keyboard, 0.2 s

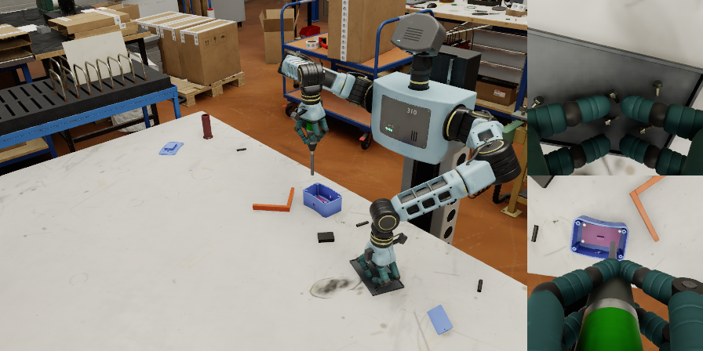R 117 667 1347, 1 100 2, -74 -1 67, 0, tips 21 -3 125, 19 8 128, -19 7 127, -19 -13 130. L 265 929 963, -2 100 -2, 48 0 -88, 6, tips 19 11 109, 19 -11 109, -19 -11 109, -19 11 109. Base. Camera 929, -3 51 86, 100 6 0

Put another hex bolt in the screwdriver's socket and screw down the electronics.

L> d1 f3
